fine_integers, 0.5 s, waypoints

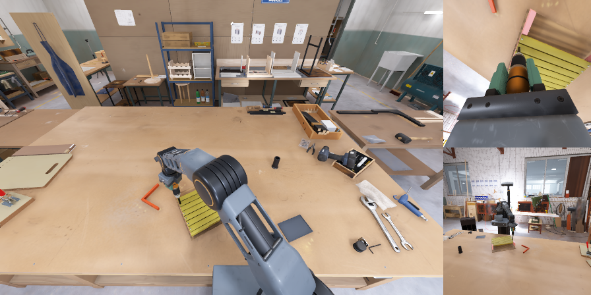R 495 405 998, 8 14 -99, 87 -49 0, 35. Base. Camera 24 167 1620, 76 1 -64, 1 -100 0
49470,40475,99790,-26384,-15380,-2112,3480,0,0,0

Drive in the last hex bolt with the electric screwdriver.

49473,40497,99369,-26404,-15383,-2098,2440,0,-1,0
